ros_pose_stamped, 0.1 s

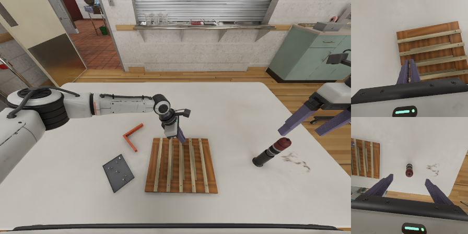R 369 -414 275, 0 0 -100, 0 -100 0, 114. L 468 -38 60, -1 -36 -93, -100 4 0, 6. Base. Head 0 48. Camera 148 0 589, 67 0 -74, 0 -100 0
right_pose: {position: {x: 0.3689, y: -0.4137, z: 0.2753}, orientation: {x: -1.000, y: 0.001, z: -0.002, w: 0.000}}
right_gripper: {position: 0.1137}
left_pose: {position: {x: 0.4678, y: -0.0380, z: 0.0599}, orientation: {x: 0.682, y: -0.708, z: 0.128, w: 0.133}}
left_gripper: {position: 0.0060}
base: {forward: 0.0000, left: 0.0000, turn_left: 0.000}
head: {pan: -0.001, tilt: 0.838}

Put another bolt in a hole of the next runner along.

right_pose: {position: {x: 0.3690, y: -0.4139, z: 0.2751}, orientation: {x: -1.000, y: 0.001, z: -0.002, w: 0.000}}
left_pose: {position: {x: 0.4797, y: -0.0637, z: 0.0533}, orientation: {x: 0.680, y: -0.693, z: 0.169, w: 0.170}}
left_gripper: {position: 0.0000}
